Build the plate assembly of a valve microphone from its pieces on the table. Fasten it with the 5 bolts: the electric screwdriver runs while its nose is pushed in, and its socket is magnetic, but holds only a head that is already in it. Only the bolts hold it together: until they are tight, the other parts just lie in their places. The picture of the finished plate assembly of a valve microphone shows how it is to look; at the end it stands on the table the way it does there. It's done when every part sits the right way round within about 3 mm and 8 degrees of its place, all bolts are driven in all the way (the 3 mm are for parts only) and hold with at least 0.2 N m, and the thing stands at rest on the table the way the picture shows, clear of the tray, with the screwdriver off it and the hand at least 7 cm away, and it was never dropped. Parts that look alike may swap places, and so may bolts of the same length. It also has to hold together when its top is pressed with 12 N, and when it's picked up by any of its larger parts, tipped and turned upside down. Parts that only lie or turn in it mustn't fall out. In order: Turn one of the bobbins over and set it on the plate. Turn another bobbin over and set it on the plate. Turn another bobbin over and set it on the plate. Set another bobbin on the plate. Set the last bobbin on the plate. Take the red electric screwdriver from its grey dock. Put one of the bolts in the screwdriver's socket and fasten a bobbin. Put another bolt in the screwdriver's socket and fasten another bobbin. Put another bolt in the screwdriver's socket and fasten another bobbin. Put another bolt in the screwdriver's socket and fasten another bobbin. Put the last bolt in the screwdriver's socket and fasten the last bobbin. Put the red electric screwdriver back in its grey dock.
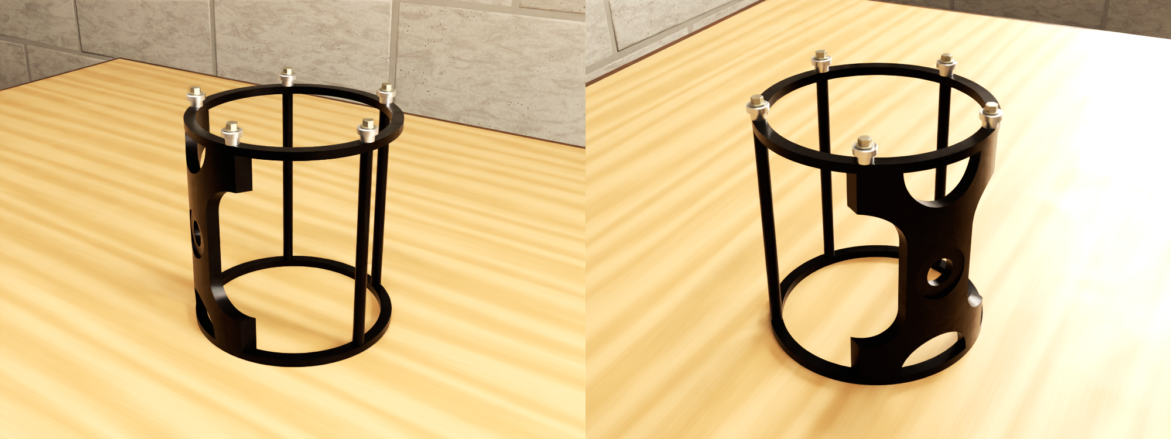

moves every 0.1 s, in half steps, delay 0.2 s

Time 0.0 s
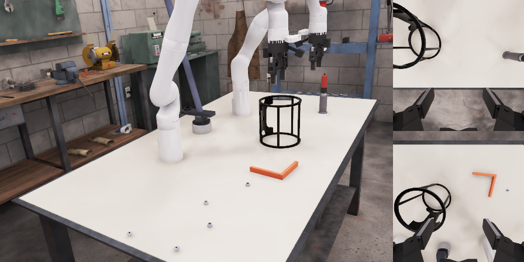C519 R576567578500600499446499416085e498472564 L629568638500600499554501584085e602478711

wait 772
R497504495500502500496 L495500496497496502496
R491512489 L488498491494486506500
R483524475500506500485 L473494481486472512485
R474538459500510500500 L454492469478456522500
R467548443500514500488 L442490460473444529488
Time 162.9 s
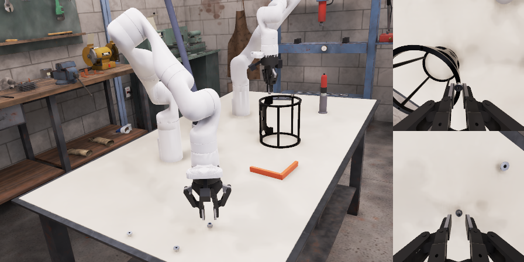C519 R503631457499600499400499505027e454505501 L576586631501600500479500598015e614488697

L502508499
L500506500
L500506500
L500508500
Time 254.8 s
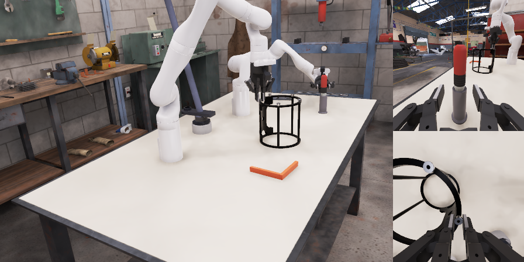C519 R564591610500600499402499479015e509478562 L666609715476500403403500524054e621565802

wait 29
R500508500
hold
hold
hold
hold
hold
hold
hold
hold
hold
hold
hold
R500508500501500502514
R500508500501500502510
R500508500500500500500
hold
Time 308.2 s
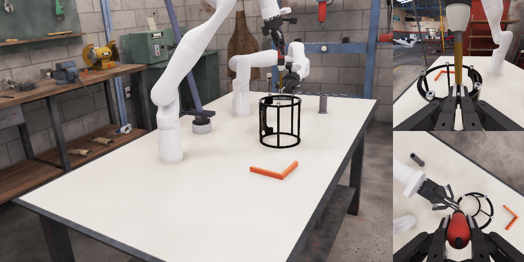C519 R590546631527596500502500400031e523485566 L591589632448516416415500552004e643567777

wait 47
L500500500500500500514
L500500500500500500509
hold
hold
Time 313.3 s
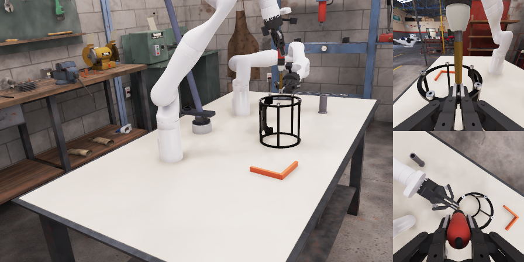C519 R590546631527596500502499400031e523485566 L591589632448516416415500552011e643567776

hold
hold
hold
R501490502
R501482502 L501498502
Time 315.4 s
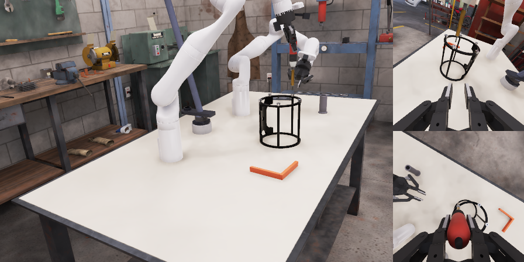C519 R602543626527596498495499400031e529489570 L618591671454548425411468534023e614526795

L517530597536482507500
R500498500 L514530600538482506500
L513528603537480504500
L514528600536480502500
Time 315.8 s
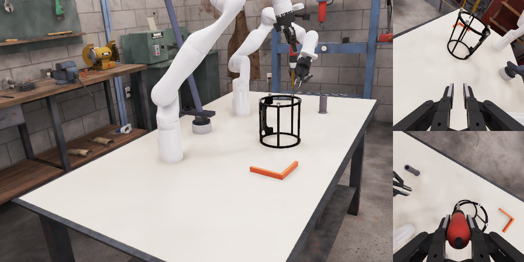C519 R602543626527596498495499400031e529489570 L623597692461565435410458513018e602511794

L513530603536478502500
L512528601536478502500
L511528602535476501500
L511526600534476499500e461460476
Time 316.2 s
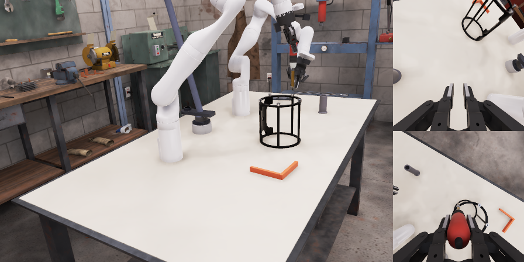C519 R602543626527596498495499400031e529489570 L626604714468579448411456486018e591499790

L513526599533474497500
L516526599532474495500
L514528600532474495500
L512530601531472494500
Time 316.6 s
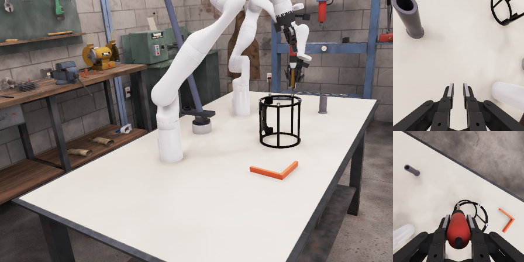C519 R602543626527596498495499400031e529489570 L628609735477590463416463460018e584492785

L512530601530472492500
L513528603529472490500e483482482
L515526602530470487500
L513526599528470488500
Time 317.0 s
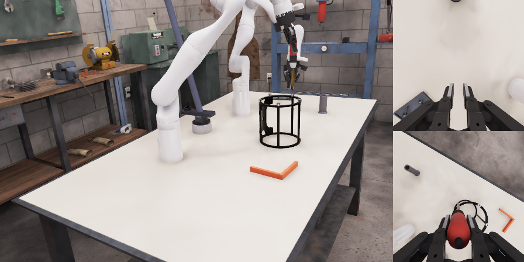C519 R602543626527596498495499400031e529489570 L631616757487597480426477437018e580487781

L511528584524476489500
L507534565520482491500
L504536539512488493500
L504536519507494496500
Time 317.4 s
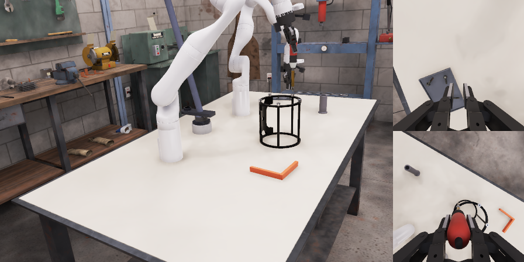C519 R602543626527596498495499400031e529489570 L634622777497600496439495421018e581486779

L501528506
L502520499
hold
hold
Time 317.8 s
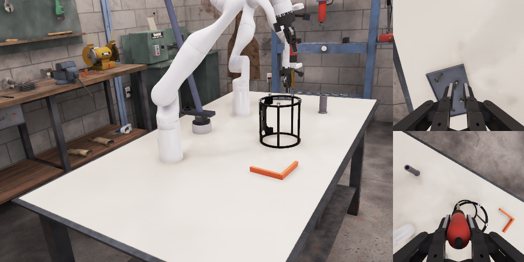C519 R602543626527596498495499400031e529489570 L634628782499600501443500418018e584488780

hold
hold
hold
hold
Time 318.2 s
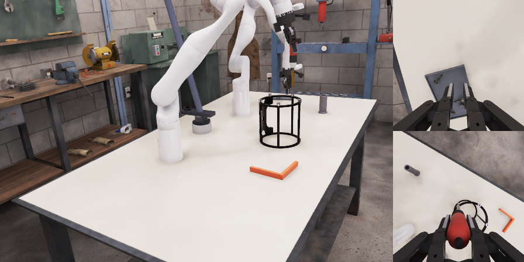C519 R602543626527596498495499400031e529489570 L634629781499600501443500418018e584488780

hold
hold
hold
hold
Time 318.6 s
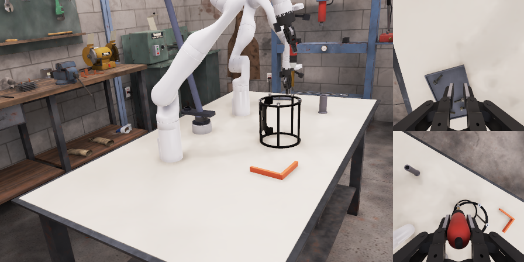C519 R602543626527596498495499400031e529489570 L634629781499600501443500418018e584488780

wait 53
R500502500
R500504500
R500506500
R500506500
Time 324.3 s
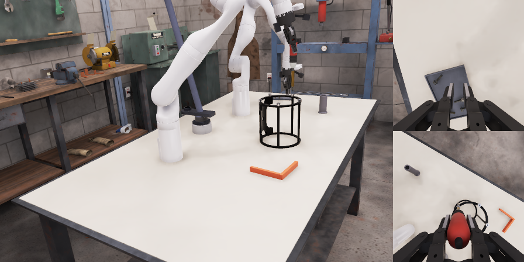C519 R602544626527596498495499400031e529489569 L634629781499600501443500418018e584488780

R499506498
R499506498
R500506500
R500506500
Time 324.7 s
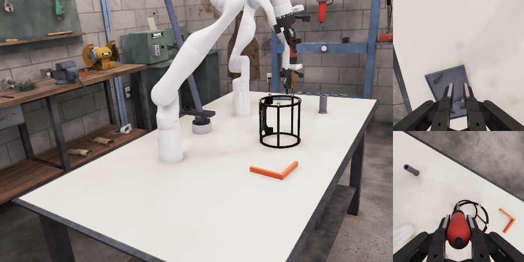C519 R602545625527596497495499400031e529489569 L634629781499600501443500418018e584488780

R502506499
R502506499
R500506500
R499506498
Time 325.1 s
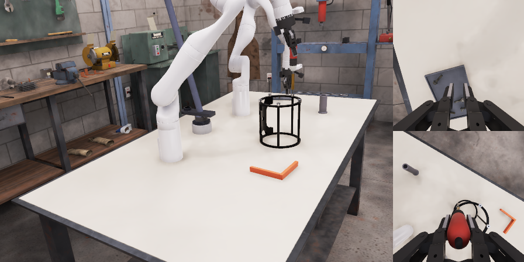C519 R602547625527596498495499400031e530490568 L634629781499600501443500418018e584488780

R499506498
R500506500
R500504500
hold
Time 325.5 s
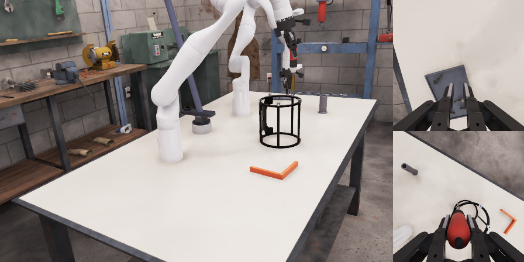C519 R602549625527596498495499400031e530490567 L634629781499600501443500418018e584488780

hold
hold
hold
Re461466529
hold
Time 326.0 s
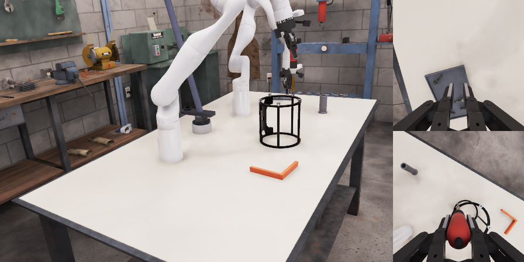C519 R602549625527596498495499400031e530490567 L634629781499600501443500418018e584488780

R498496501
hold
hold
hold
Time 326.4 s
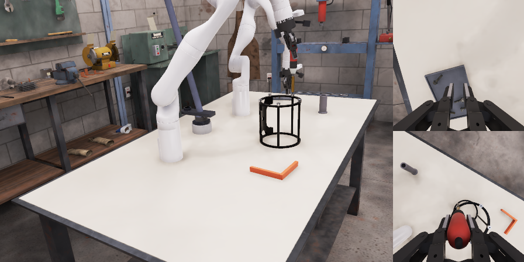C519 R602550625527596498495499400031e525485571 L634629781499600501443500418018e584488780

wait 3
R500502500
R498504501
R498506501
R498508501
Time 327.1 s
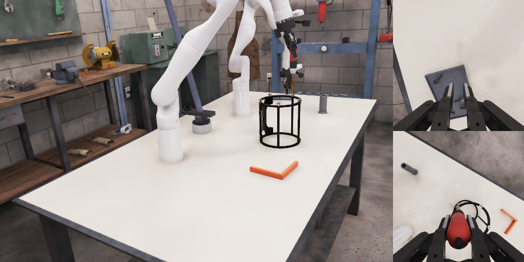C519 R602550625527596498495499400031e525485571 L634629781499600501443500418018e584488780

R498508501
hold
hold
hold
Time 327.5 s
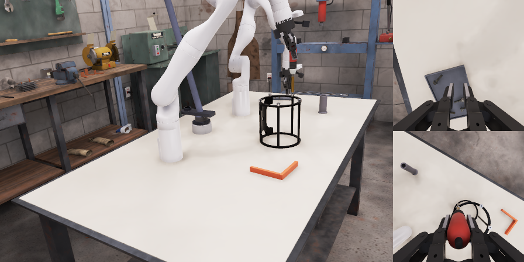C519 R602550626528596497495498400031e524485571 L634629781499600501443500418018e584488780

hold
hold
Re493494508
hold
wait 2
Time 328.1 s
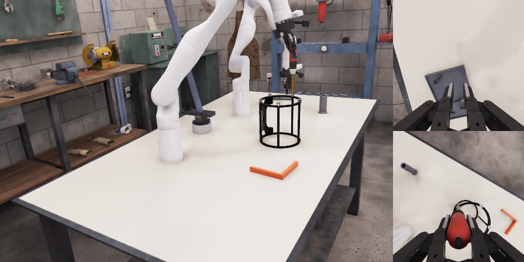C519 R602550625528596497495499400031e523484572 L634629781499600501443500418018e584488780

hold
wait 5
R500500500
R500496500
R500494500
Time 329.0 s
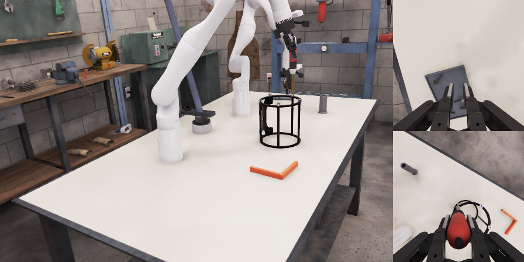C519 R602550626528596497495499400031e523484572 L634629781499600501443500418018e584488780

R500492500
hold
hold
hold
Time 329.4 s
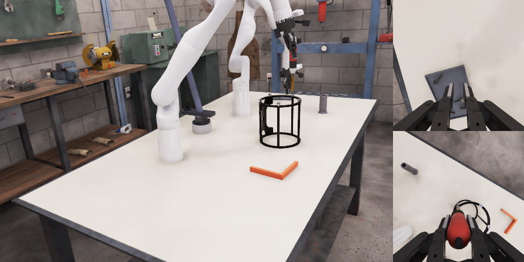C519 R602549625527596498495499400031e523484572 L634629781499600501443500418018e584488780

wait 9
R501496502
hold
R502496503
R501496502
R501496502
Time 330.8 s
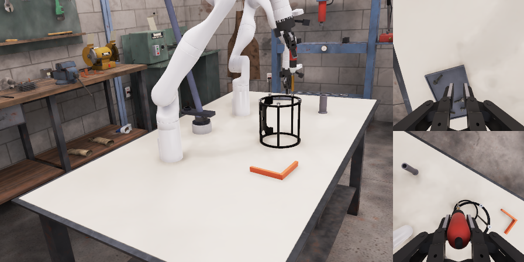C519 R602549626527596497495499400031e523484572 L634629781499600501443500418018e584488780

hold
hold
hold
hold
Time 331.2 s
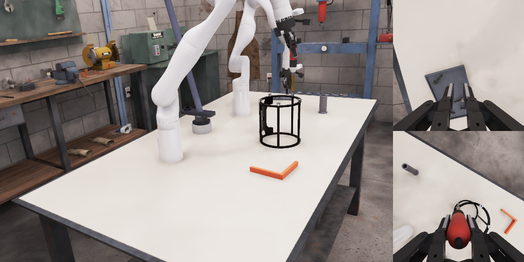C519 R602548626527596498495499400031e524484573 L634629781499600501443500418018e584488780

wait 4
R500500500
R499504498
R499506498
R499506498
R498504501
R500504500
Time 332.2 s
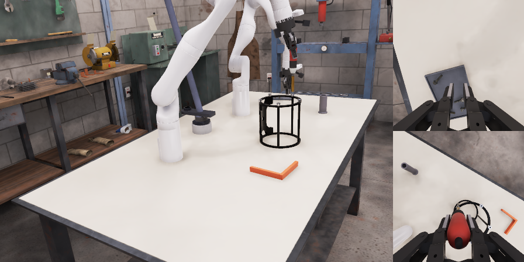C519 R602549626527596498495499400031e523484572 L634629781499600501443500418018e584488780

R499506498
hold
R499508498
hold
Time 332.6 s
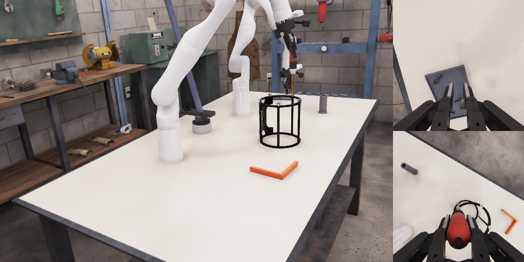C519 R602550626528596498495499400031e523484572 L634629781499600501443500418018e584488780

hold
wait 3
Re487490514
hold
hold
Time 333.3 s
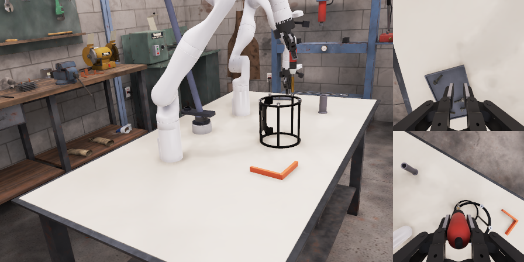C519 R602550626528596498495499400031e522483573 L634629781499600501443500418018e584488780

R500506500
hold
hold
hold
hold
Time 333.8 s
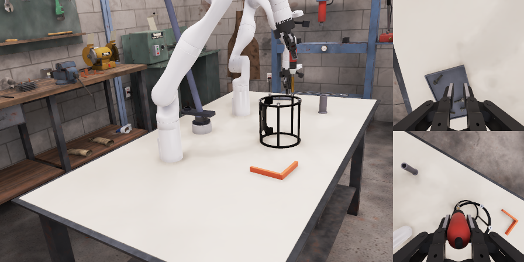C519 R602550626528596498495499400031e521482573 L634629781499600501443500418018e584488780

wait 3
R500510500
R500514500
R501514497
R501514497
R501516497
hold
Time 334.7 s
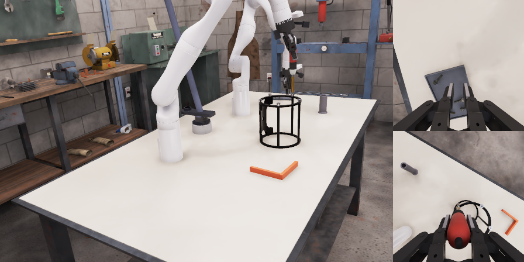C519 R602551626528596498495499400031e521482573 L634629781499600501443500418018e584488780

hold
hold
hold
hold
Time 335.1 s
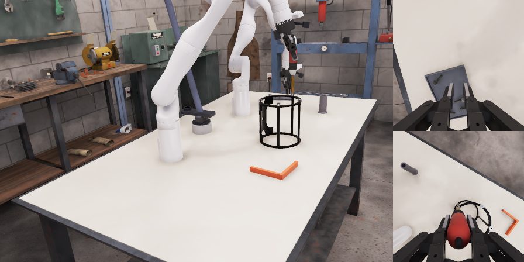C519 R602551626528596498495499400031e521482573 L634629781499600501443500418018e584488780

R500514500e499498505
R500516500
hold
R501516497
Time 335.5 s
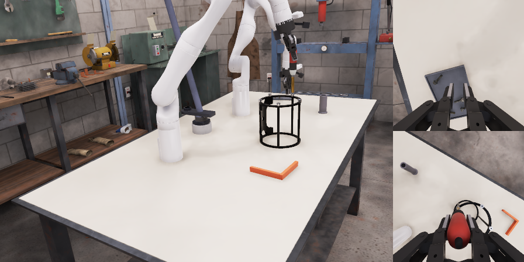C519 R602551626528596498495499400031e520482574 L634629781499600501443500418018e584488780

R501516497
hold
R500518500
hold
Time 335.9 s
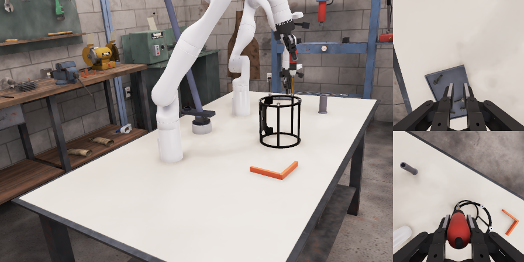C519 R602551626528596498495499400031e520482574 L634629781499600501443500418018e584488780

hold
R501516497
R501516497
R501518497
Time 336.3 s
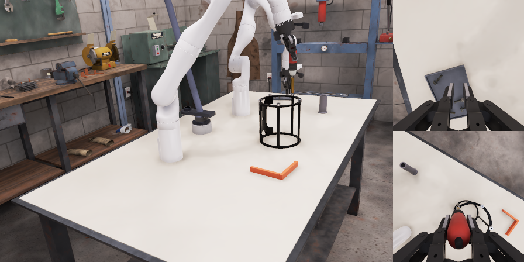C519 R602552626528596497495499400031e520482574 L634629781499600501443500418018e584488780

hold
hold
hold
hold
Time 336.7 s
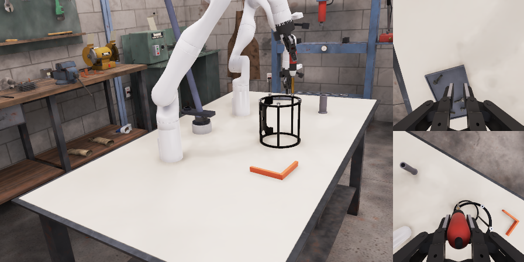C519 R602552626528596498495499400031e520482574 L634629781499600501443500418018e584488780

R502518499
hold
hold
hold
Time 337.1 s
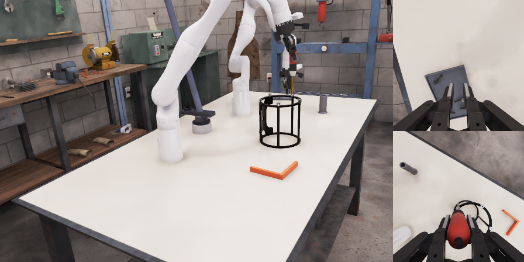C519 R602552626528596497495499400031e520482574 L634629781499600501443500418018e584488780

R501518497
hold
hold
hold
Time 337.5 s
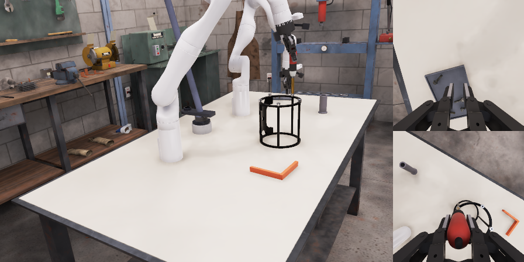C519 R602552626528596498495499400031e520482574 L634629781499600501443500418018e584488780

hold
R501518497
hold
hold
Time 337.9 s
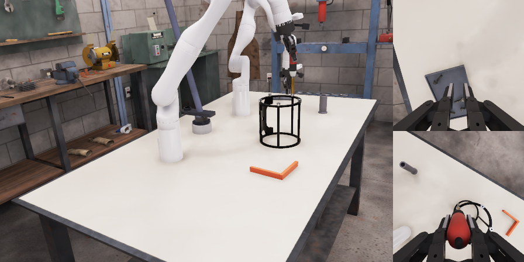C519 R602552626528596498496499400031e520482574 L634629781499600501443500418018e584488780

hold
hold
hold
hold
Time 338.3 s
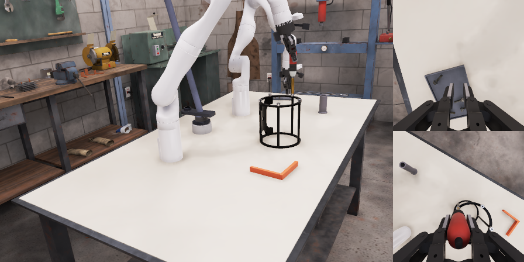C519 R602552626528596498495499400031e520482574 L634629781499600501443500418018e584488780

hold
hold
hold
hold
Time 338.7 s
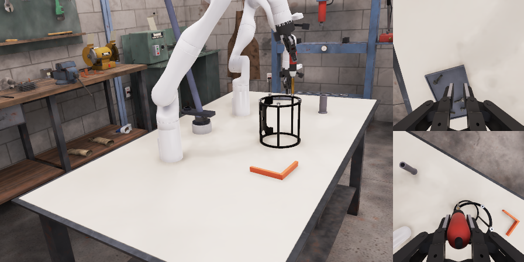C519 R602552626528596498495499400031e520482574 L634629781499600501443500418018e584488780

hold
hold
hold
hold
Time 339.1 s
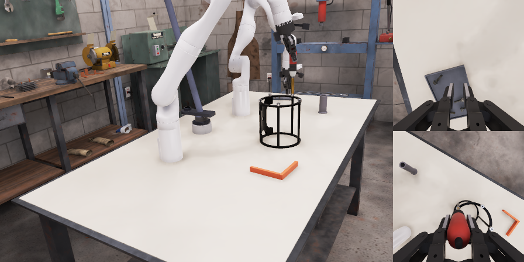C519 R602552626528596498495499400031e520482574 L634629781499600501443500418018e584488780

hold
hold
hold
L497498502500508500500e490504510
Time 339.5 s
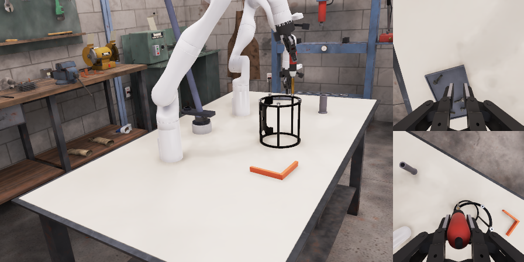C519 R602552626528596498495499400031e520482574 L634629781499600501443500418018e584488780

L493496504500518500500
L487494510500532500500e470506524
R501520497 L482490513500546500500
L474488519500558500500e443516542
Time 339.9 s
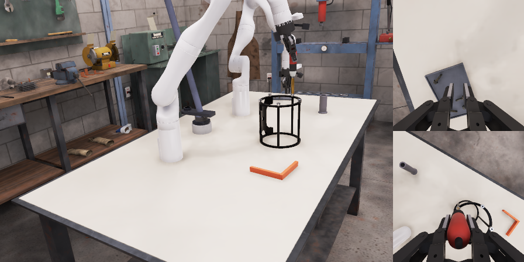C519 R602552626528596498495499400031e520482574 L633628782500600501432501427018e581489783

L473486520498566501500e425534566
L469486522498570501500e418552578
L474484522500568500500e418560575
L475490521500564500500e432558562
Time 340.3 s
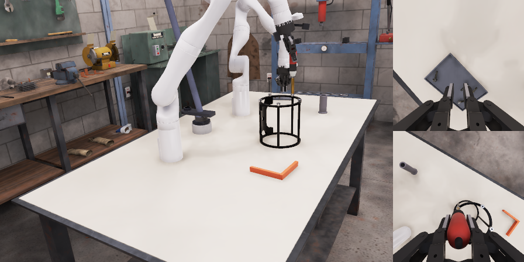C519 R602552626528596498495499400031e520482574 L627625786500600501406500466018e566495794

L478500517500554500500
L484512512500540500500
L491524508501524502500
L496528505499510503500
